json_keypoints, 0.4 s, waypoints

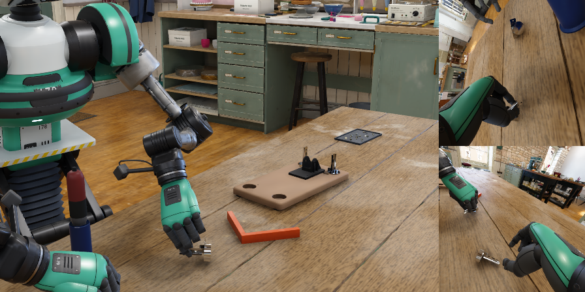R 611 -167 78, -25 38 -89, 58 80 17, 15, tips 15 26 124, 15 68 126, 6 44 74, -10 40 66, -22 39 59. L 509 91 33, 13 34 -93, -74 66 13, 0, tips 16 -36 124, 16 -54 125, 7 -43 70, -10 -41 62, -21 -39 57. Base. Camera 1361 -553 594, -72 62 -31, 65 76 -1
{"right": {"points": [641.1, -212.7, 184.9, 600.4, -181.5, 75.0, 620.9, -153.4, 81.0], "thumb": [14.9, 25.7, 124.4], "index": [15.4, 68.4, 125.7], "middle": [6.4, 43.5, 73.9], "ring": [-9.6, 40.5, 65.9], "little": [-21.5, 39.1, 59.4]}, "left": {"points": [492.9, 50.3, 145.1, 501.1, 97.1, 34.5, 515.9, 84.0, 31.8], "thumb": [15.7, -36.2, 123.7], "index": [16.4, -53.5, 124.9], "middle": [6.5, -43.4, 70.2], "ring": [-9.7, -41.2, 62.3], "little": [-21.5, -39.3, 56.5]}, "base": [0.0, 0.0, 0.000]}

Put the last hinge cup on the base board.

{"right": {"points": [641.0, -212.7, 184.9, 600.3, -181.6, 74.9, 621.0, -153.4, 81.0], "thumb": [15.1, 25.7, 124.6], "index": [15.4, 68.2, 125.6], "middle": [6.4, 43.5, 74.0], "little": [-21.4, 39.1, 59.5]}, "left": {"points": [513.7, 82.7, 166.6, 516.0, 113.8, 50.2, 531.0, 100.0, 48.7], "thumb": [14.7, -38.2, 123.7], "index": [16.2, -51.9, 124.3], "middle": [6.5, -43.3, 70.9], "ring": [-9.8, -41.3, 62.1], "little": [-21.4, -39.3, 56.4]}}
